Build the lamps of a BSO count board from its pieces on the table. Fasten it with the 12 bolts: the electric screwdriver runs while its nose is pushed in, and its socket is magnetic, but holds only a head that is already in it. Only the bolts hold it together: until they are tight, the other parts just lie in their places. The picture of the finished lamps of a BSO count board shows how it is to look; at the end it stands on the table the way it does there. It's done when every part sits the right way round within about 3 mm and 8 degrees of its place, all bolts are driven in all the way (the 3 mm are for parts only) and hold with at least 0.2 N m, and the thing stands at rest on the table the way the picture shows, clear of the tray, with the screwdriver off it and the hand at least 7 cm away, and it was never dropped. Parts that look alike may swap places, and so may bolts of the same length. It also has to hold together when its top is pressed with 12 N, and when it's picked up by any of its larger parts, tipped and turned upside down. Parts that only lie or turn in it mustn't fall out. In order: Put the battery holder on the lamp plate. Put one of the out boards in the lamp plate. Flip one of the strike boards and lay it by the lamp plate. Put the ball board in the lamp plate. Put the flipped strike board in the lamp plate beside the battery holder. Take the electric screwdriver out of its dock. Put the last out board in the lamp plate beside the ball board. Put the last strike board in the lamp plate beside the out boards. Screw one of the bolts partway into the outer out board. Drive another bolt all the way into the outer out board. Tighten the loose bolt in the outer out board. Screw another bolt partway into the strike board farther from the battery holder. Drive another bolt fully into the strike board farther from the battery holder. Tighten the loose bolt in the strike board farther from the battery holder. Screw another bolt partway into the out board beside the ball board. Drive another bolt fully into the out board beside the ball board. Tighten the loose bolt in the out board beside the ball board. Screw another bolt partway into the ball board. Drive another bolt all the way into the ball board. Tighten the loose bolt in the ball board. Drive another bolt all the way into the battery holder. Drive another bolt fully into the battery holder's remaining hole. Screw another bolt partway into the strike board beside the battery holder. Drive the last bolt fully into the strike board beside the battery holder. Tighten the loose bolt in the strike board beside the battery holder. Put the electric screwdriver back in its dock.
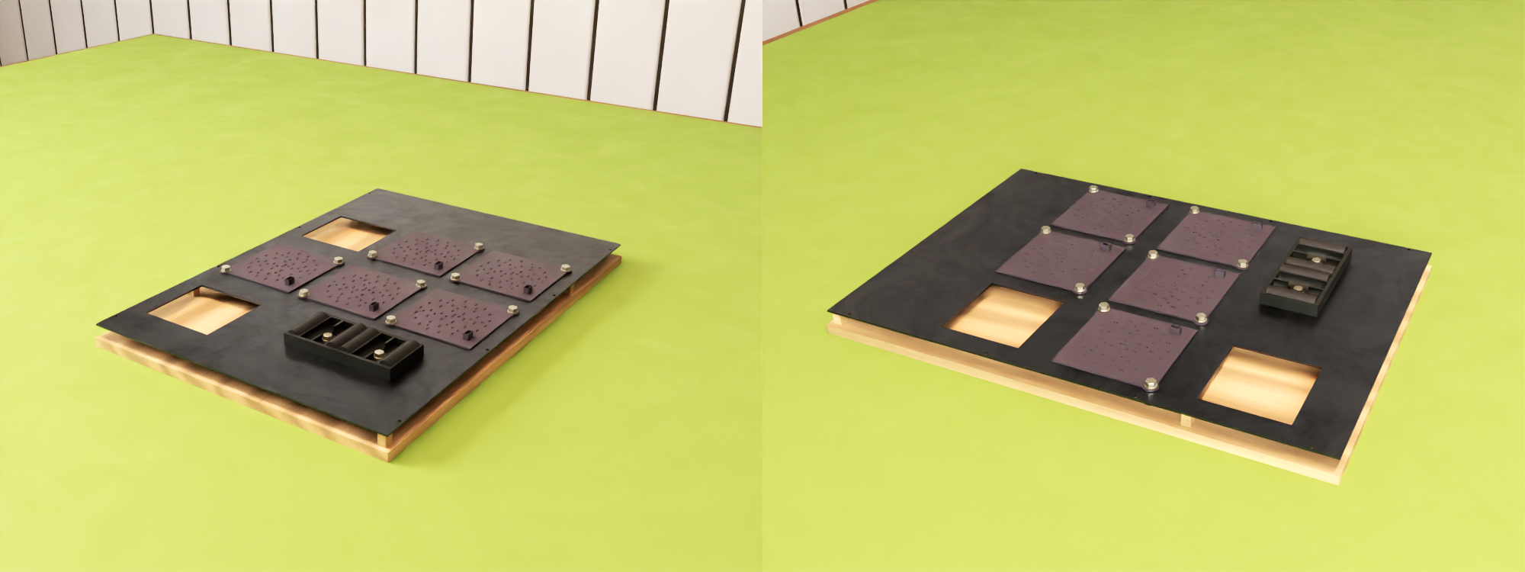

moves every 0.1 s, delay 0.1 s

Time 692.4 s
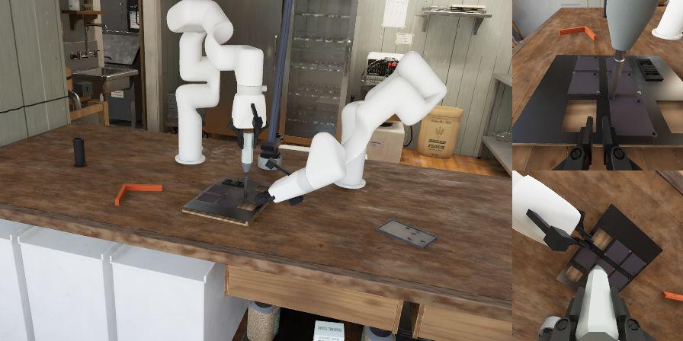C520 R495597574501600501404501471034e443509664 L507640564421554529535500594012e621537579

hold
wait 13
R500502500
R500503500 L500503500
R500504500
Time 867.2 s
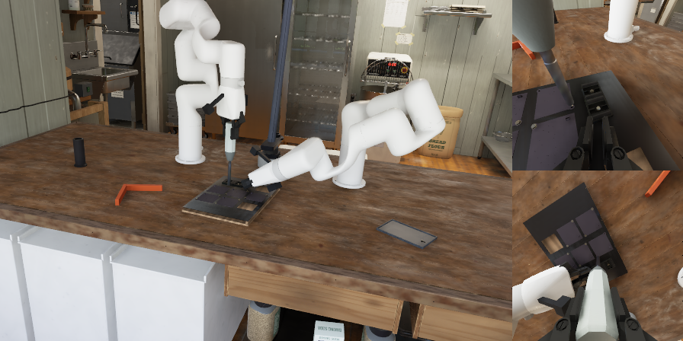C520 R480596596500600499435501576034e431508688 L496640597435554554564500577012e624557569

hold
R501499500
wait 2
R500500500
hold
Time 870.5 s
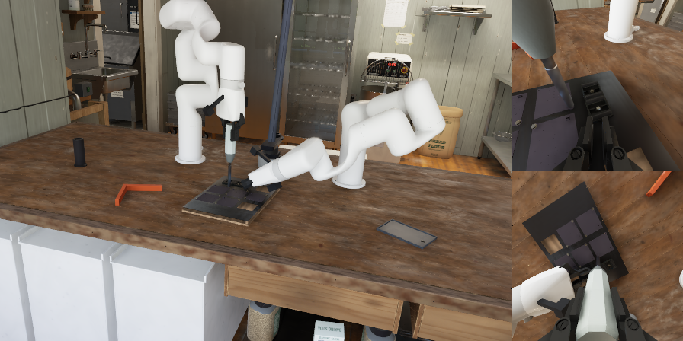C520 R480597595500600499435501576034e432508687 L496640597435554554564500577012e624557569

R501499500
hold
R500500501
hold
hold
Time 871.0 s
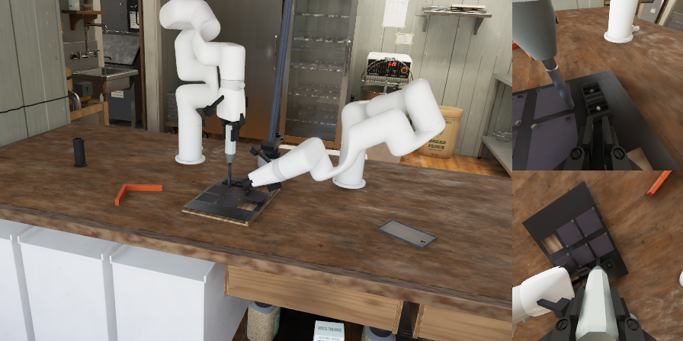C520 R480597595501600498435502576034e432508688 L496640597435554554564501577012e624558569

R500500499
hold
R500500500
hold
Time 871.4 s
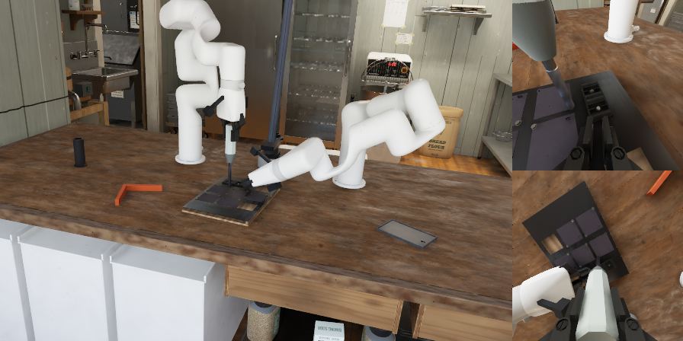C520 R481597595501600499435501576034e432508687 L496640597435554554564501577012e624558569

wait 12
R500501500
L500503500
R500503500
R500504500
R500505500
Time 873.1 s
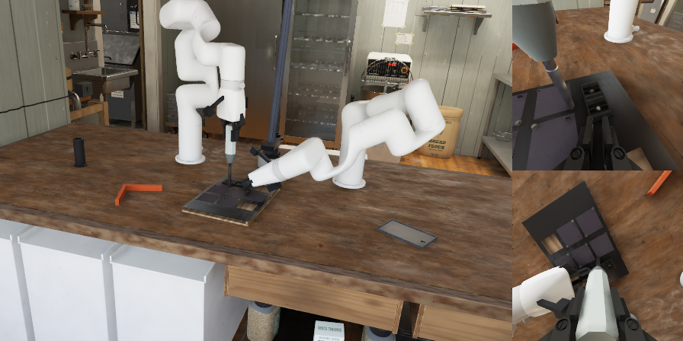C520 R481598595500600499435501576034e432508687 L496640597435554554564500577012e624557569

R500505500
hold
R499504501500500500500
hold
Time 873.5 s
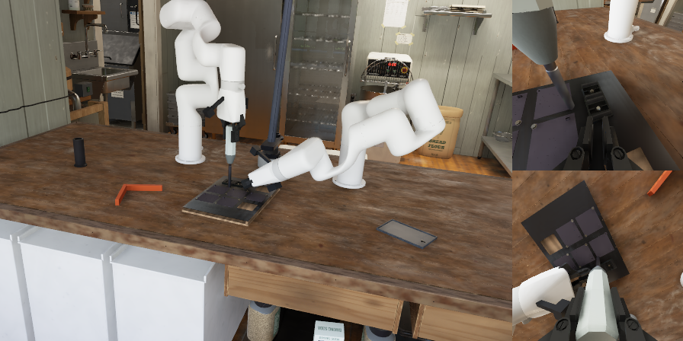C520 R481598595500600499435501576034e432508687 L496640597435554554564500577012e624557569

hold
hold
hold
hold
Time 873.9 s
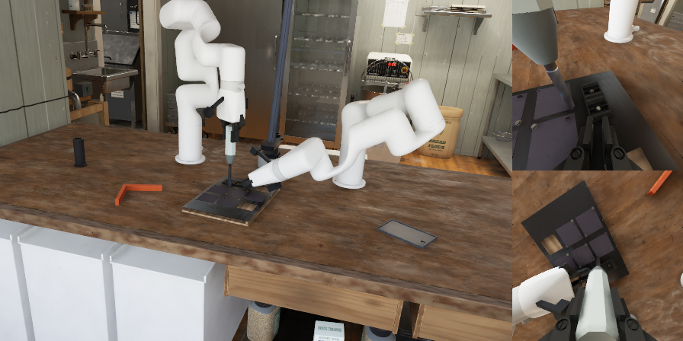C520 R481598595500600499435501576034e432508687 L496640597435554554564500577012e624557569

hold
hold
hold
R500502500
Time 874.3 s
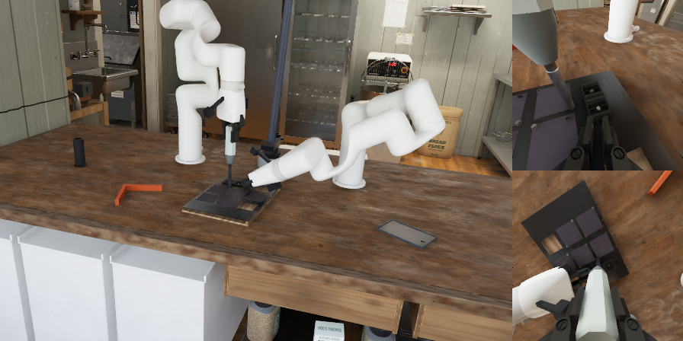C520 R481598595500600499435501576034e432508687 L496640597435554554564500577012e624557569

R500501500
R500501501
R500501501
R500500500
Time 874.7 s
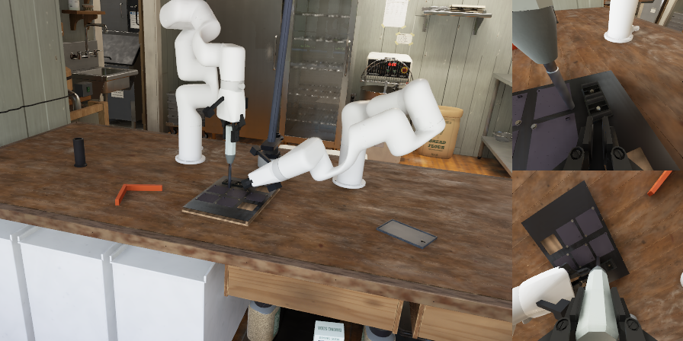C520 R481598595500600499435501576034e432508687 L496640597435554554564500577012e624557569

hold
hold
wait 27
R499500501
R499498501
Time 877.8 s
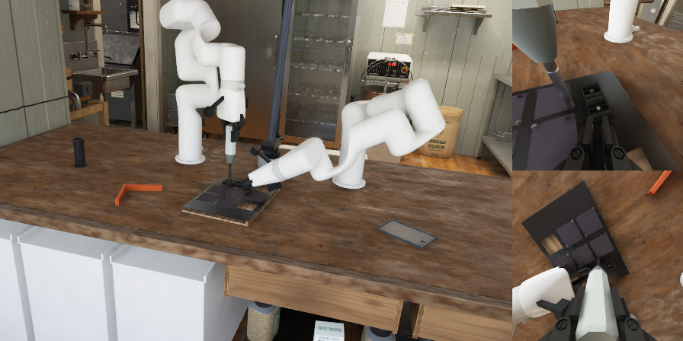C520 R481598595500600499435501576034e432508687 L496640597435554554564500577012e624557569

R499496500
R500494499
R500492499
R500491500
